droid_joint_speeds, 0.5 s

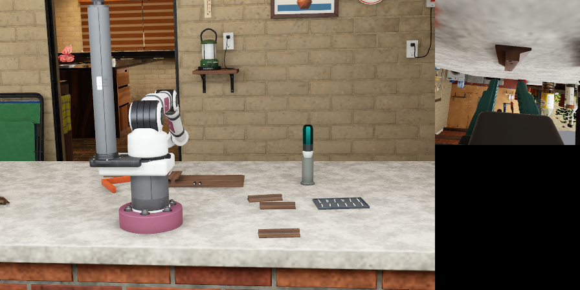R joints -2 82 46 46 87 29, 541 236 46, 1 91 -42, -100 1 0, 26. Camera -1460 -347 487, 98 11 -18, 11 -99 -2

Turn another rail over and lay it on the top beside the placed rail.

[0.00, 0.10, -0.10, 0.00, 0.00, 0.00, 0.67]
